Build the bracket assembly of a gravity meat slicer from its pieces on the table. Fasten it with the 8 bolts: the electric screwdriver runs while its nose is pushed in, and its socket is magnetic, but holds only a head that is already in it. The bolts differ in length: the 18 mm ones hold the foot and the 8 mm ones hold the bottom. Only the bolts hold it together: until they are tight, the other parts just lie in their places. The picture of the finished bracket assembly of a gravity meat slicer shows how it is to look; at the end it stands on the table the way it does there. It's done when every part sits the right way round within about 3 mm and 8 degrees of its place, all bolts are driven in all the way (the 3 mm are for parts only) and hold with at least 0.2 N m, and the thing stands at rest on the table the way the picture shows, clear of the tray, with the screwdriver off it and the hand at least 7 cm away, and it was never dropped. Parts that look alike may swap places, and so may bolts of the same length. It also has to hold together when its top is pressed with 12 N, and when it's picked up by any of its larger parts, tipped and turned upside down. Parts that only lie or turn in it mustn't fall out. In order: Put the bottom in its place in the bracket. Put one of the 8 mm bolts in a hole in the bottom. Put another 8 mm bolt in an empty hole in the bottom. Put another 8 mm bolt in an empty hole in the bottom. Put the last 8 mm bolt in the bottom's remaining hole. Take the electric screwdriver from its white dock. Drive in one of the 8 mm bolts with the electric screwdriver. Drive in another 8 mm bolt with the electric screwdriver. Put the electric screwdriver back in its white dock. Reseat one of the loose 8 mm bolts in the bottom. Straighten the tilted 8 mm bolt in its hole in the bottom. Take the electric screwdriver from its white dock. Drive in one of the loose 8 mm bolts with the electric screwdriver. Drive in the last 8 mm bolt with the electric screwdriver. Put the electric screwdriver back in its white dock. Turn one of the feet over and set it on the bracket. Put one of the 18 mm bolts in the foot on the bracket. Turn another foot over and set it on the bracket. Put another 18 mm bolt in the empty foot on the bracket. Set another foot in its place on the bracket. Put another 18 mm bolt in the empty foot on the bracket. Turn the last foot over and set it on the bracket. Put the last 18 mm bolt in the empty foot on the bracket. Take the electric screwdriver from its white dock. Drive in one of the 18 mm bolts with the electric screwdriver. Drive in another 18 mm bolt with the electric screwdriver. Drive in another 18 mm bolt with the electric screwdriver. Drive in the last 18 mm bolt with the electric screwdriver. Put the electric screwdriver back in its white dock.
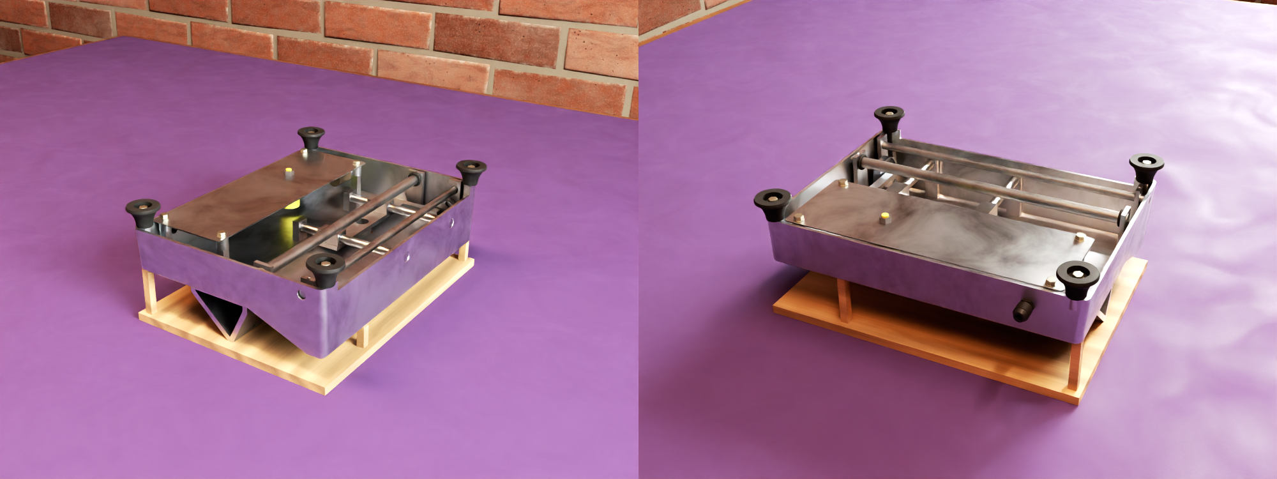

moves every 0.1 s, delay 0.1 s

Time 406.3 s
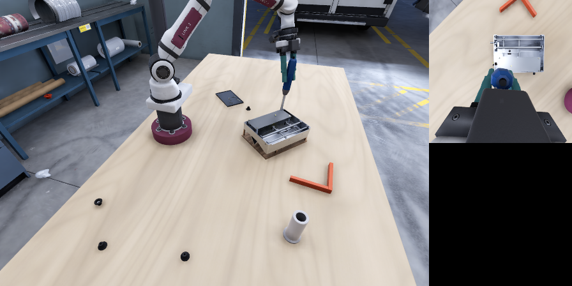C541 R575597450516593466409501459029

R500491500
R500492500
hold
hold
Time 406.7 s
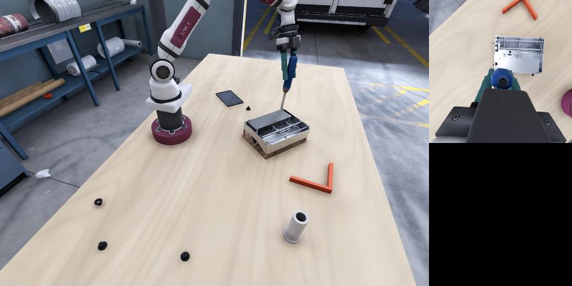C541 R575595450517593467410501457029

R500498500
hold
hold
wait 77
R500495500
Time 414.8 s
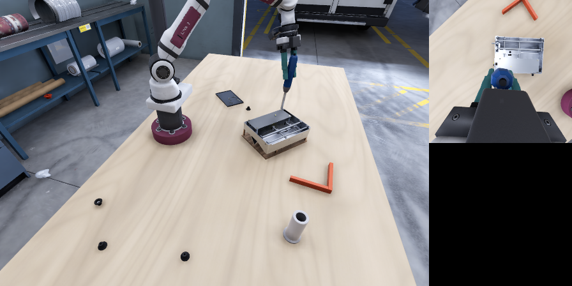C541 R575594450517593467410501457029

R500488499
R499485491500499500500
R497487478500498500500
R495492463500496500500
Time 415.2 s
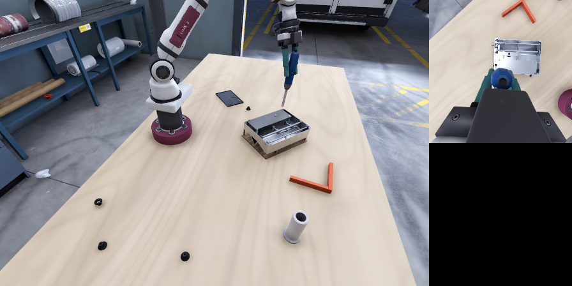C541 R575590447517593467410501456029

R493495450500494500500
R491497445500493500500
R491496445499493500500
R492496445499494500500
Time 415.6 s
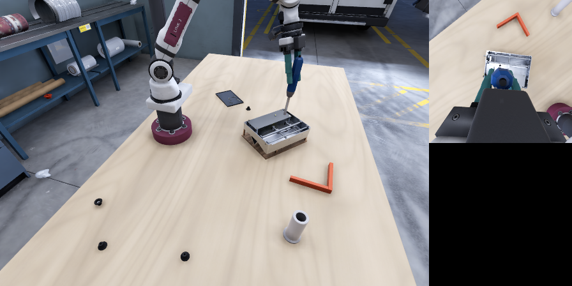C541 R572589427521593470415502448029

R493496443499494501500
R493497443499493501500
R493499445499493500500
R492499445499493500500
